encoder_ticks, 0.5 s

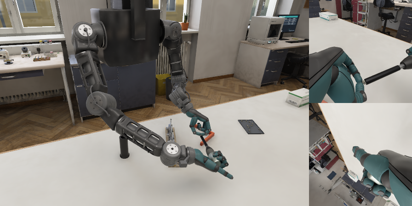R joints 38 8 -48 49 136 -30 65, 686 55 183, 40 77 50, 35 38 -86, 0, tips 66 95 80, 22 37 72, 5 32 65, -11 36 70. L joints -1 16 -37 114 -31 -74 108, 493 108 116, 49 -33 -81, -60 -80 -4, 0, tips 17 -40 106, 19 -53 108, 7 -44 64, -10 -43 58. Torso joints 417. Base. Camera 997 -493 685, -74 49 -46, 55 84 1
2484,2136,1505,2604,3598,1709,2783,0,66,95,80,22,37,72,5,32,65,-11,36,70,2034,2235,1627,3344,1698,1210,3273,0,17,-40,106,19,-53,108,7,-44,64,-10,-43,58,417,0,0,2048

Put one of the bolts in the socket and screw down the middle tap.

2486,2138,1501,2606,3597,1713,2790,0,63,96,80,22,39,66,5,34,59,-11,38,66,2060,2198,1630,3323,1703,1135,3240,0,18,-42,106,20,-49,105,7,-44,64,-10,-42,58,417,0,0,2048
